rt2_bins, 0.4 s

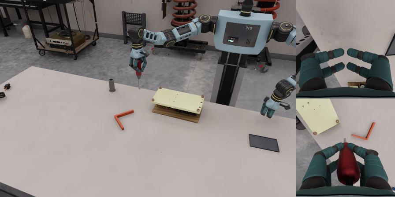R 525 -531 298, 5 5 -100, 91 -42 3, 5, tips 20 -11 129, 19 11 129, -19 6 127, -19 -7 128. L 383 229 54, -3 -20 -98, 99 -12 0, 4, tips 19 10 109, 19 -10 109, -19 -10 109, -19 10 109. Base. Camera 1592 -69 929, -76 -28 -59, -35 94 0

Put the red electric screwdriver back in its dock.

0 128 126 127 129 128 128 255 128 128 128 128 128 128 128 128 128 128 128 128 128 127 128 128 128 128 245 128 128 128 128 128 128 128 128 128 128 128 128 128 46 129
